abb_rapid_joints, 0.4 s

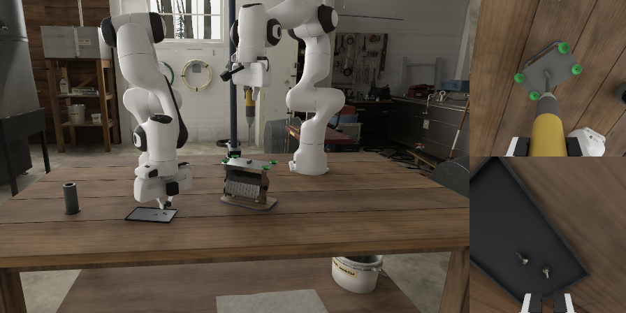R joints -15 22 21 144 -29 16 -7, 499 -268 43, 0 0 -100, -64 77 0, 10. L joints 16 -15 27 126 8 68 -28, 398 18 382, 0 0 -100, -93 -38 0, 32. Camera 1491 -138 473, -96 9 -27, 9 100 1
T_ROB_R: MoveAbsJ [-15.0,22.3,21.4,144.5,-29.0,16.1,-7.4], vmax, fine, tool0;
T_ROB_R: g_MoveTo 9.7;
T_ROB_L: MoveAbsJ [16.3,-15.4,26.7,126.2,7.5,67.6,-28.5], vmax, fine, tool0;
T_ROB_L: g_MoveTo 31.8;

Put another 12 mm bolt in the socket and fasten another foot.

T_ROB_R: MoveAbsJ [-12.6,25.5,18.4,143.0,-31.8,14.5,-6.2], vmax, fine, tool0;
T_ROB_R: g_MoveTo 9.9;
T_ROB_L: MoveAbsJ [16.3,-15.4,26.7,126.1,7.5,67.7,-28.5], vmax, fine, tool0;
T_ROB_L: g_MoveTo 0.8;
